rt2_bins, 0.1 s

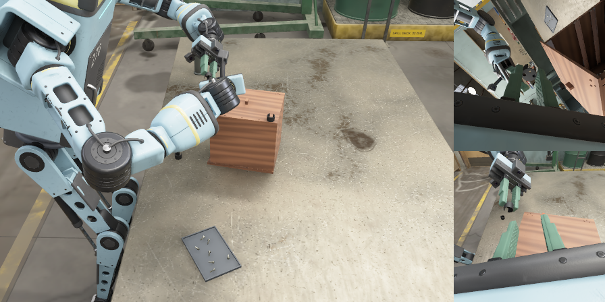R 455 -78 284, 0 95 -31, 98 6 19, 36. L 405 31 248, 1 -97 -23, 73 16 -66, 21. Base. Camera 491 -1191 881, -2 80 -60, 100 2 0

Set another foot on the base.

0 122 137 130 148 137 127 171 134 125 139 116 129 129 255 128 128 128
